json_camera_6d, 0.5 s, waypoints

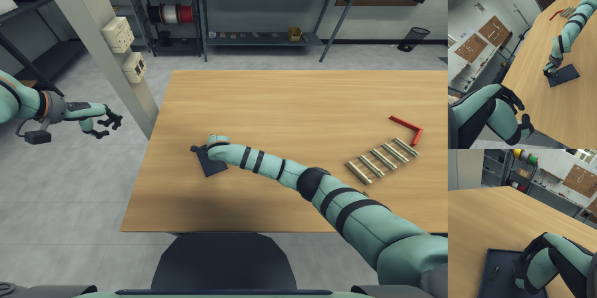R -68 -1 692, -33 47 82, 17 -82 55, 4, tips 14 27 90, 15 51 91, 5 36 62. L -308 -47 427, 0 55 83, -57 68 -45, 3, tips 15 -28 90, 16 -51 91, 5 -37 62. Base. Head 0 48. Camera 580, 0 -55 -83
{"right": {"position": [-0.068, -0.001, 0.692], "rotation": [-0.928, -0.317, -0.194, 0.166, -0.821, 0.546], "gripper": 0.004, "thumb": [0.014, 0.027, 0.090], "index": [0.015, 0.051, 0.091], "middle": [0.005, 0.036, 0.062]}, "left": {"position": [-0.308, -0.047, 0.427], "rotation": [0.818, 0.480, -0.316, -0.575, 0.682, -0.452], "gripper": 0.003, "thumb": [0.015, -0.028, 0.090], "index": [0.016, -0.051, 0.091], "middle": [0.005, -0.037, 0.062]}, "base": [0.000, 0.000, 0.000], "head": [0.001, 0.838]}

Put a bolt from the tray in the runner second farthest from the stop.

{"right": {"position": [-0.068, 0.001, 0.697], "rotation": [-0.928, -0.316, -0.195, 0.166, -0.822, 0.544], "gripper": 0.004, "thumb": [0.014, 0.027, 0.090], "index": [0.015, 0.051, 0.091], "middle": [0.005, 0.037, 0.062]}, "left": {"position": [-0.308, -0.047, 0.427], "rotation": [0.818, 0.481, -0.316, -0.575, 0.682, -0.452], "gripper": 0.003, "thumb": [0.015, -0.028, 0.090], "index": [0.015, -0.051, 0.091], "middle": [0.005, -0.037, 0.062]}, "base": [0.000, 0.000, 0.000], "head": [0.001, 0.838]}
